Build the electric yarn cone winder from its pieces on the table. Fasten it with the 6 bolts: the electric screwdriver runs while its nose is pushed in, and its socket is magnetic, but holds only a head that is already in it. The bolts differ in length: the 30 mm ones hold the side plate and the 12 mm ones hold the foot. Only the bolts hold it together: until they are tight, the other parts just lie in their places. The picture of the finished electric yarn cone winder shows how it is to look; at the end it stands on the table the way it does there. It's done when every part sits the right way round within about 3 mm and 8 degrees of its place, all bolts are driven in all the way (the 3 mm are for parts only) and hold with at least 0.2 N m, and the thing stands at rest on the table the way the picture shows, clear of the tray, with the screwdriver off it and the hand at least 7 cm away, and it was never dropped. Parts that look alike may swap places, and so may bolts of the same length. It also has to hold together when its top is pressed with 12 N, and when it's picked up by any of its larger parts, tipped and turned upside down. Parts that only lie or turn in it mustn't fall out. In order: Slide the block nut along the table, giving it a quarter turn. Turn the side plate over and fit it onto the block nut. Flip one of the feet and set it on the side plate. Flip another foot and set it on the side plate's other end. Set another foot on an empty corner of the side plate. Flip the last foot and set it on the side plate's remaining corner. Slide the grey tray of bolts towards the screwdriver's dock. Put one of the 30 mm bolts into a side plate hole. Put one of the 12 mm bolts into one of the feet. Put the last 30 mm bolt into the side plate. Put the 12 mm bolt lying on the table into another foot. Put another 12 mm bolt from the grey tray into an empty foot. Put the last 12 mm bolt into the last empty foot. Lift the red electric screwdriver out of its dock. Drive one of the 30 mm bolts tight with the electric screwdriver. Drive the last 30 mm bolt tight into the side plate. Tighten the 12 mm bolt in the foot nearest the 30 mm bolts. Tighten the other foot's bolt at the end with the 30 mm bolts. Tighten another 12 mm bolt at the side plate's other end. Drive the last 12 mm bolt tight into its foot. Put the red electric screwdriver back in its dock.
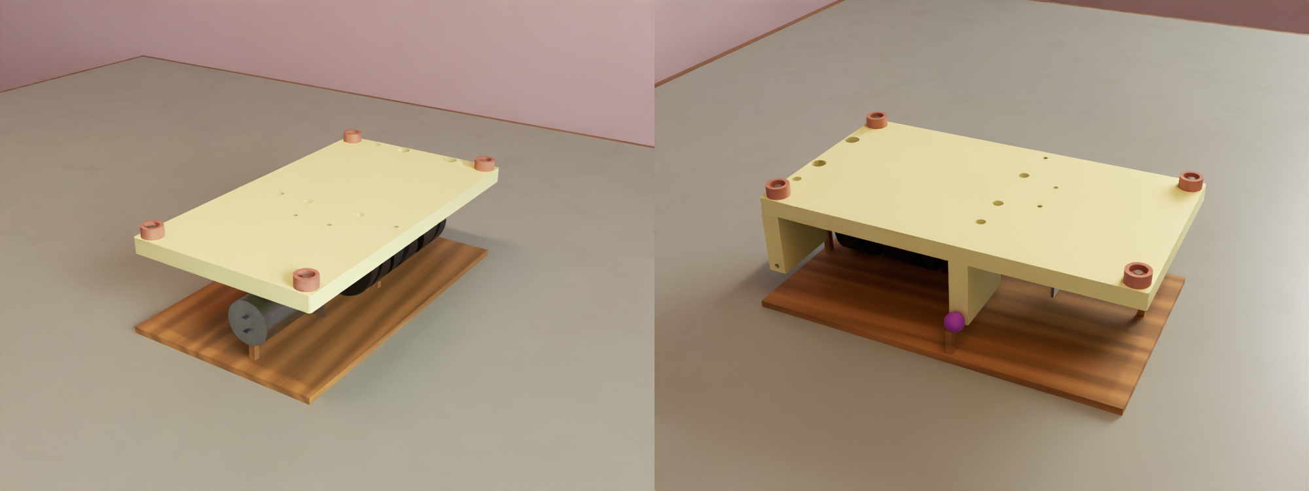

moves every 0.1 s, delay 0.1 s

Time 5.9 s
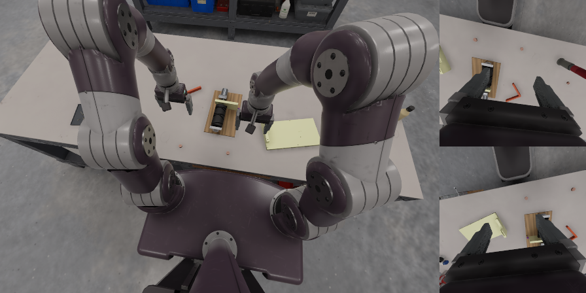C566 R532650333500600498401501516094e544539291 L460651354500600499401500516094e460541310

R500499499 L500499499
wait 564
R500501501 L500502499
R498505505501500501500 L498506499
R494511513503501501500 L494514500
R491518522504501501500 L489524500
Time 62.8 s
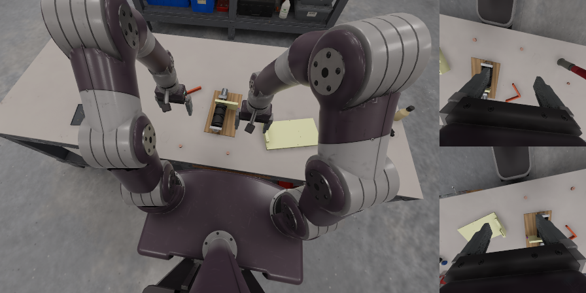C566 R531652335500600499401500516094e543540293 L460654355500600499401500516094e460541311

R488524529505501502500 L485532501
R486528533506501503500 L482537501
R485529534506501503496 L481539501
R485529533507501503500 L482539501
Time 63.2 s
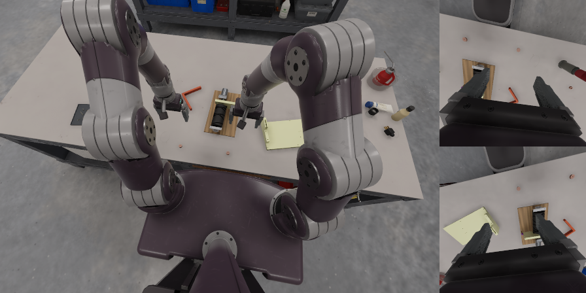C566 R526663347497600506402496518094e540548303 L453668355501600498401501516094e457548320

R485529533507501503497 L482539501
R485529534507501503500 L482539501
R485529535507501503500 L483538501
R486529535507501503500 L484535501
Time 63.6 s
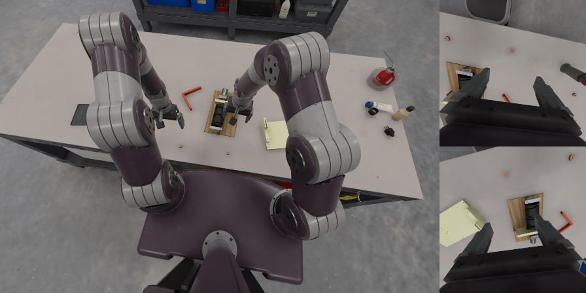C566 R519676362494599514402491519089e535560314 L446685356501600498401501516094e450561330

R486528535507501503500 L487528499
R486528535507501503503 L491519499
R486528535507501504497 L496509499
R486528535507501504500 L499503499
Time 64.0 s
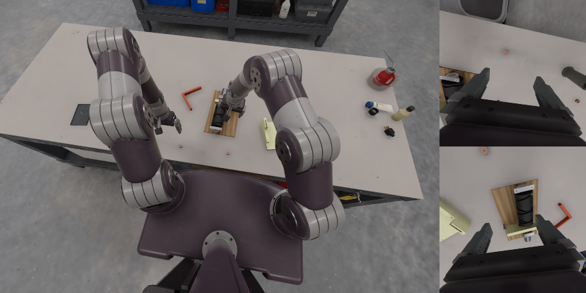C566 R513688377491597522403486519092e532574323 L441696356501600499401501516094e446571336

R486528535507501503500
R485528535507501503500
R487527531506501503500
R490526524505501503500
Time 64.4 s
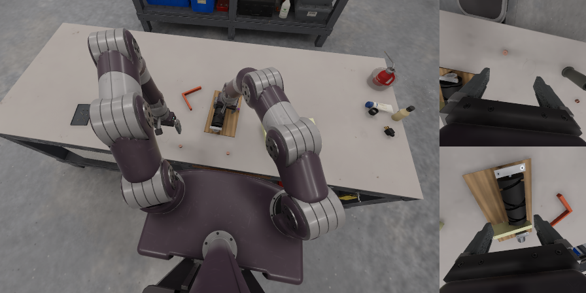C566 R507701392487595530404481519086e530592329 L440696356500600499401501516094e445572336

R494523515504501502503
R498518507
R500510502501500500495
hold
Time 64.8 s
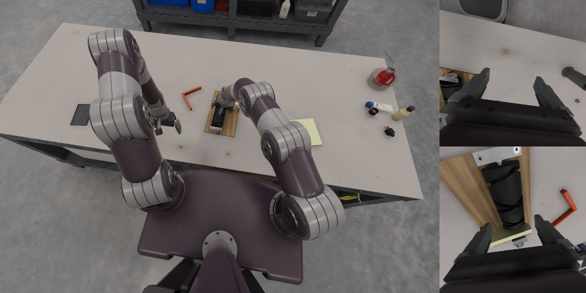C566 R504710398486593533404478520089e529606331 L441696356500600499401501516094e445572336

R500499500
hold
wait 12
R501502500
R500507501
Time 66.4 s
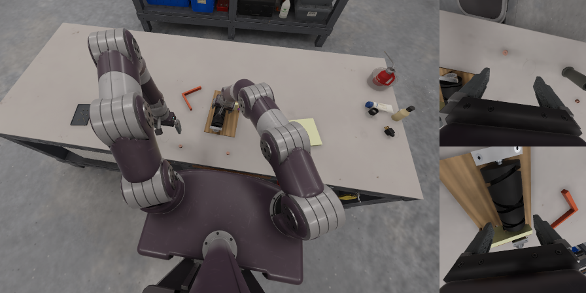C566 R504711398486593533404478520084e529608331 L441696356500600499401501516094e445572336

R500513503501500501497
R498516505
R498518506500500500496
R497519507
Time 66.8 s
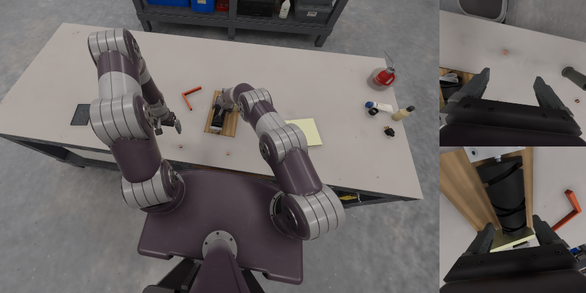C566 R504716400485593533404478520081e529615331 L441696356500600499401501516094e445572336

R498517506
R498514504
R499508503
R500503500
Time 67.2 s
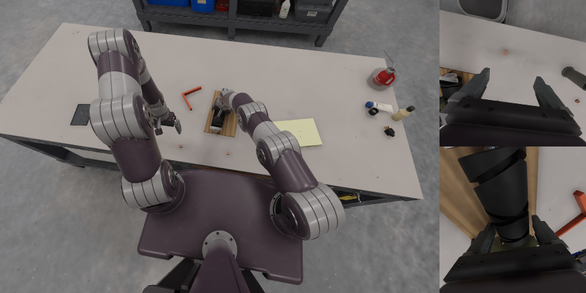C566 R503723403486593533404478520079e529628330 L441696356500600499401501516094e445572336

R501499499501500500503
hold
R500499499500500501496
hold
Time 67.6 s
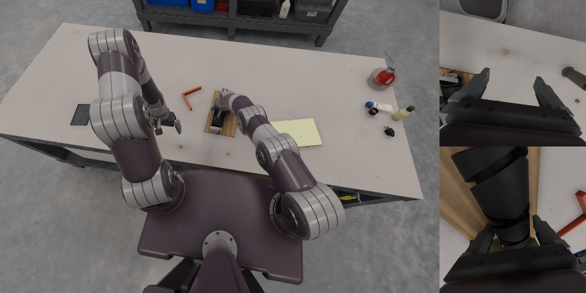C566 R502724403486593533404478520080e529631329 L441696356500600499401501516094e445572336

R501499498500500500477
hold
hold
hold
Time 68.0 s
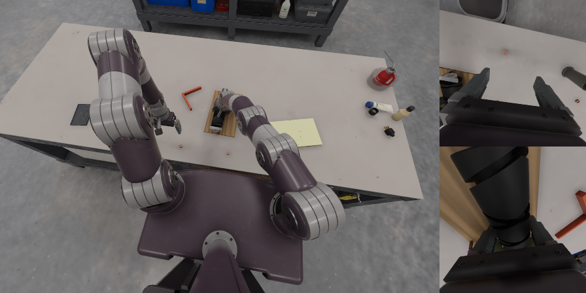C566 R502725403486593533404478520067e529631329 L441696356500600499401501516094e445572336

hold
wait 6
R501496498
R501493498
R500491498
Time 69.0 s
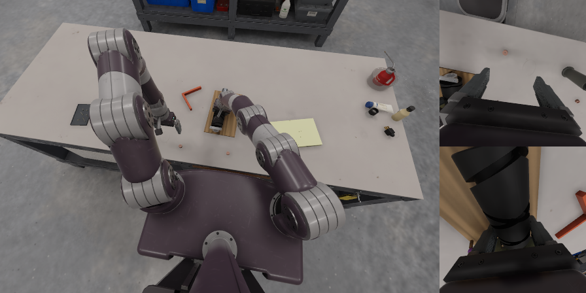C566 R502724403486593533404479519066e529630329 L441696356500600499401501516094e445572336

R501488498501499501500 L501498498
R502488494501494501500
R504487490502487500500
R505488486501483499500
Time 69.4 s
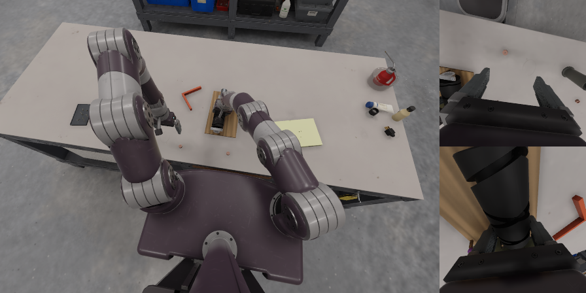C567 R503724399481593531403477509066e530624330 L441696356500600499401501516094e445572335

R507484484501483500500
R507486483501483500500
R507488484501482499500
R507492483500482499500
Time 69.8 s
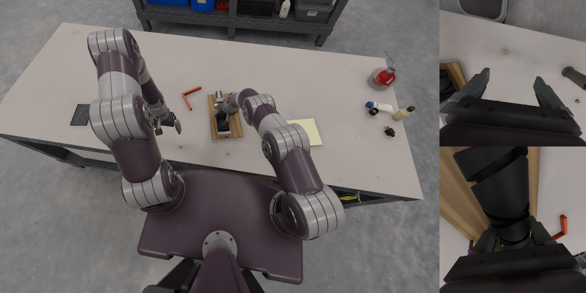C567 R504722394473593526404476485066e533619330 L441696356500600499401501516094e445572335

R508492485500482500500
R508492485500482500500
R507492485501482499500
R507492486501483499500
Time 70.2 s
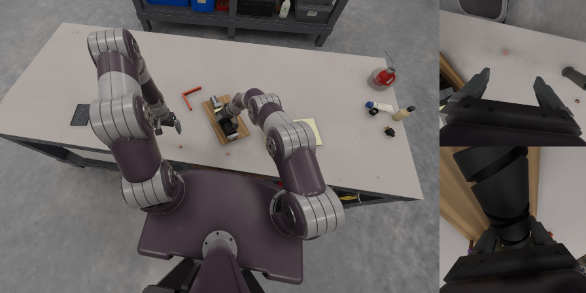C567 R506722387466593517413475458066e537617330 L440696356500600499401501516094e445572335

R507493485500483500500
R507493485501482500500
R508493486501482500500
R508493486500483499500
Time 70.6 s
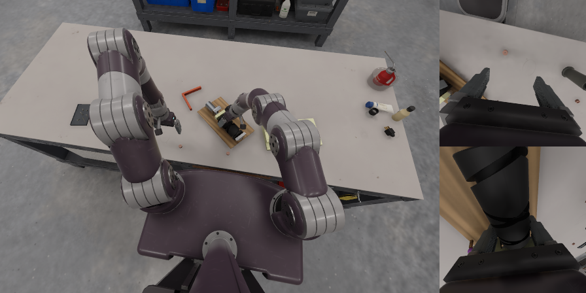C567 R509721381462592507428476435066e540616329 L440696356500600499401501516094e445572335

R507494486500483499500
R506494487501482500500
R506494487501482500500
R507494487501483500500
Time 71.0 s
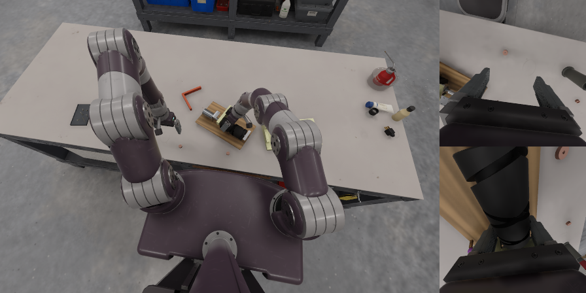C567 R511721375462592496449476418066e541617330 L440696356500600499401501516094e445572335

R507494487501483500500
R506494487501482500500
R506494487500483500500
R504495490500487500500
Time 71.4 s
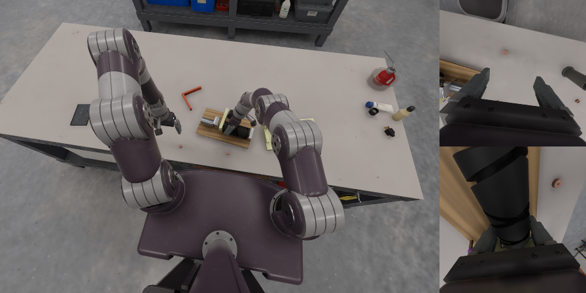C567 R513721370464592486474476407066e542617330 L440696356500600499401501516094e445572335

R504496494501491500500
R502498497501495501500
R502499499
R502499499
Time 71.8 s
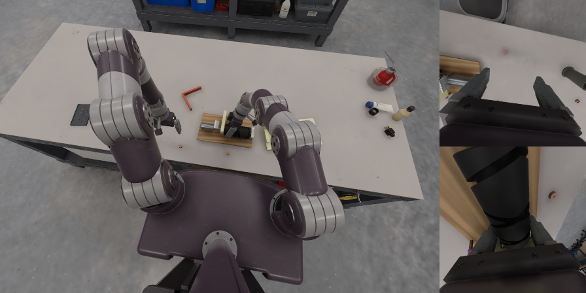C567 R514723368465592482486475404066e542620330 L440696356500600499401501516094e445572335

R502499499501501500500
R501497498
hold
hold
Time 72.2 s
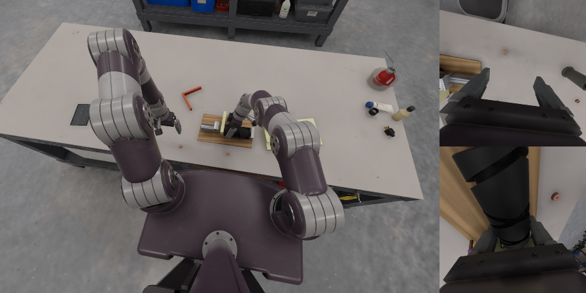C567 R514724368467593483485477404066e542620330 L440696356500600499401501516094e445572335

hold
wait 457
R500499499499500501514
hold
hold
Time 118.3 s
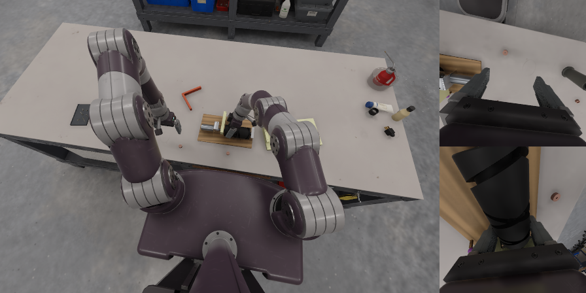C566 R514724368466593482485476404065e542621330 L440696356500600499401501516094e445572335

hold
hold
hold
hold
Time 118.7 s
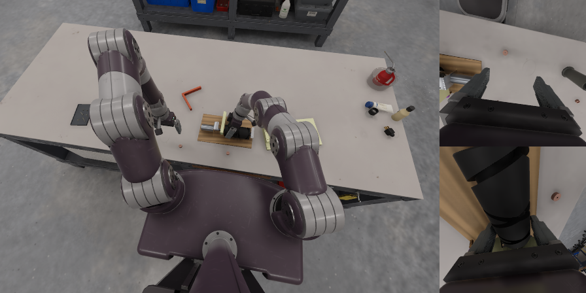C566 R514724369466592483485477404080e542621330 L440696356500600499401501516094e445572336

hold
R502499498
R503495499
R504489500
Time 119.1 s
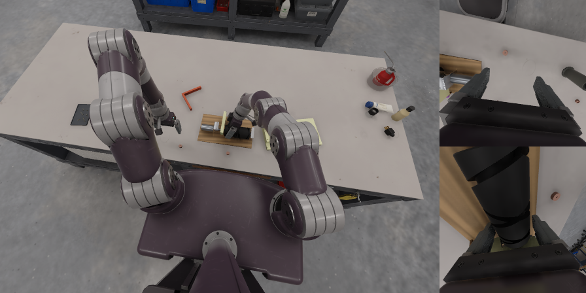C566 R514724369466592482485476404080e542621330 L440696356500600499401501516094e445572336

R506481501
R508475502
R509471504
R509469503
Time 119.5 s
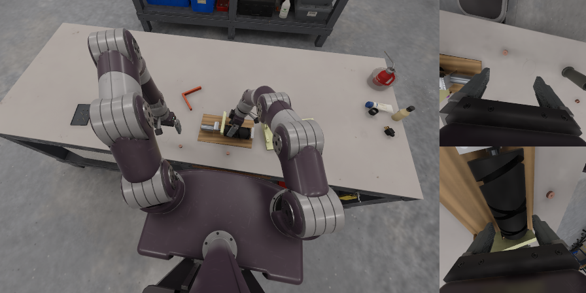C566 R517717370466592482485476404080e544615331 L440696356500600499401501516094e445572336

R508466502
R505464500
R503470499
R501480499
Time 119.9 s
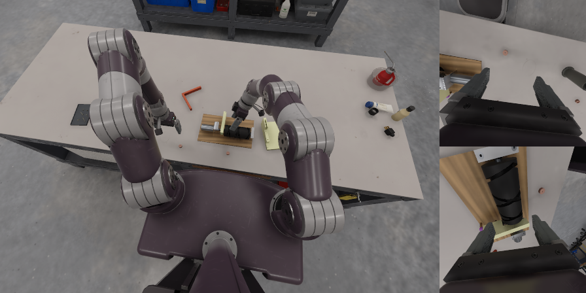C566 R519703371466592482485476404080e545602330 L440696356500600499401501516094e445572336

R501490499
hold
hold
hold
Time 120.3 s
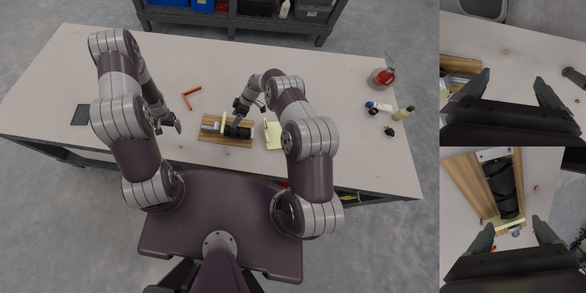C566 R520698371466592482485476404080e546598330 L440696356500600499401501516094e445572336

hold
hold
B500497500
B500489500
B500476500
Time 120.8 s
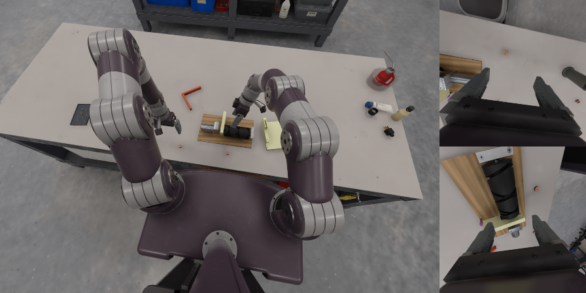C566 R520698371466592482485476404080e546598330 L441697356501600499401501516094e445572336

B499462500
R505498498 B499451500
B499443500
B499438500
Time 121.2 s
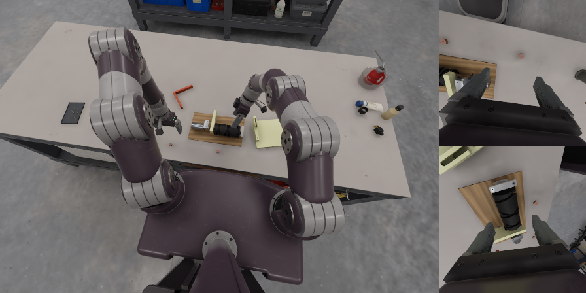C566 R521698371466592482485476404080e544598330 L442696356500600499401501516094e443572336

B499436500
B500438500
B500442500
B499451500
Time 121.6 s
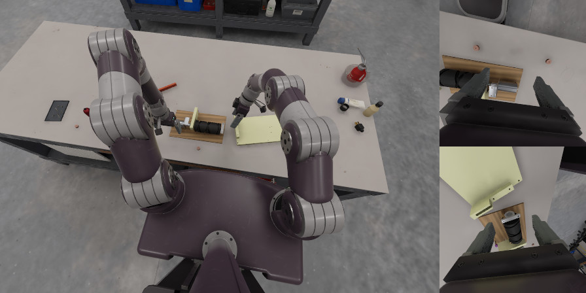C566 R519698371466592482485476404080e542598331 L440696356500600499401500516094e441572337

B499462500
B500475500
B500488500
hold
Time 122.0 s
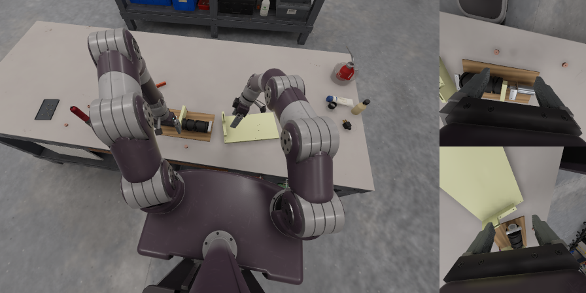C566 R519698371465592482485476404080e543598331 L439696357500600499401500516094e442572337

hold
hold
hold
hold
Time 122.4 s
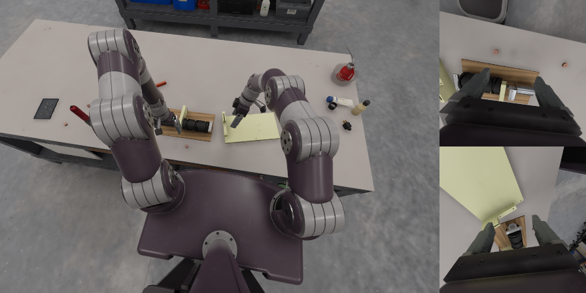C566 R520698371466592482485476404080e546598330 L441696356501600499401501516094e446572336

hold
hold
hold
hold
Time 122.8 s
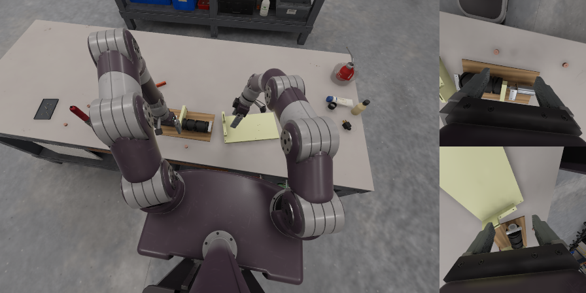C566 R520698371466592482485476404080e546598330 L440696356500600499401501516094e445572336

hold
hold
hold
hold
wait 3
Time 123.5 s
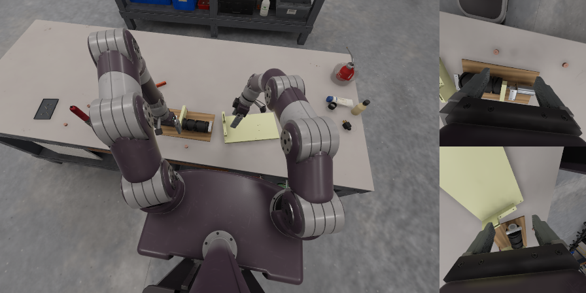C566 R520698371466592482485476404080e546598330 L440696356500600499401501516094e445572336

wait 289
L500499500501500501500
L499498503502499502500
L499498509506498503495
L498499519512496504500
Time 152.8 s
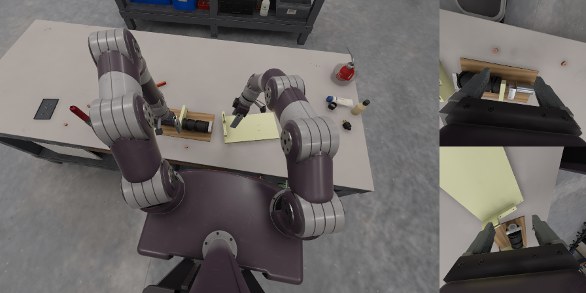C566 R520698371466592482485476404080e546598330 L440696358498600501401498515094e445572336

R500499499500501500497 L498501526516495503493
R500499500501504499507 L500503527518497502500
R499499501501506498500 L501505526519498502500
R498499502501508497492 L502505524520499502493
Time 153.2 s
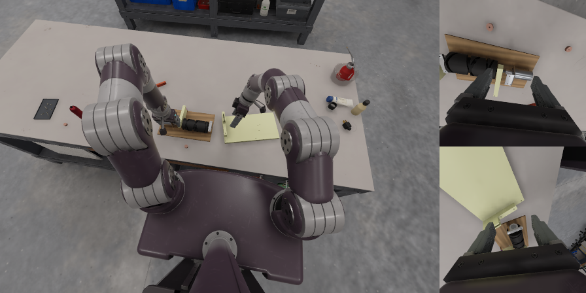C566 R519698371466593483481476405077e545598330 L439698368494597523401492508083e448576329

R496500504501513495500 L509504522521502499500
R494501506502519494500 L515502521521505498500e505521484
R493501507503522493492 L518502521522507498495e501515502
R492500509504527493500 L527500518524511495500e498514512
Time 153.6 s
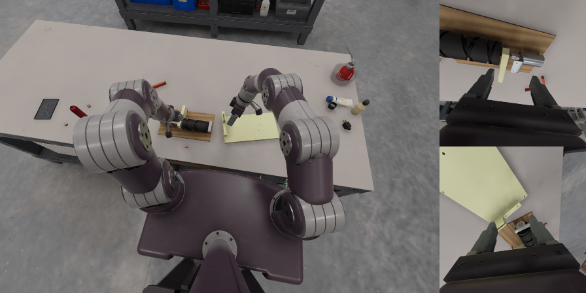C566 R517699374471595492459480411061e543596329 L443700379496586550401490509071e451589317

R490500511505533493491 L541497512526515489495e496517515
R488500512507536493500 L550493503526516485500e496519516
R488500511508537495493e480496493 L552489494524516483496
R489500512509536497500 L551485487521515481500e498523508
